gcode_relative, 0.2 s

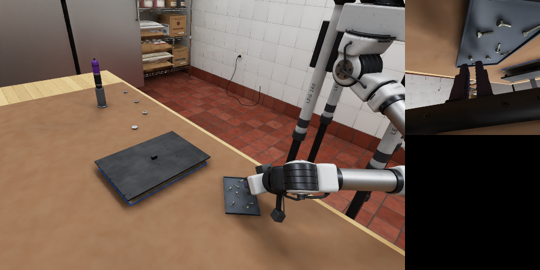R 624 -56 31, -26 -66 -71, 93 -36 -1, 11. Base. Camera 1116 233 529, -59 -61 -52, -74 67 6

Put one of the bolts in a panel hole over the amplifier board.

G91 G1 X-1.1 Y0.3 Z-8.1 A-0.3 B-0.4 C0.3 S11.4
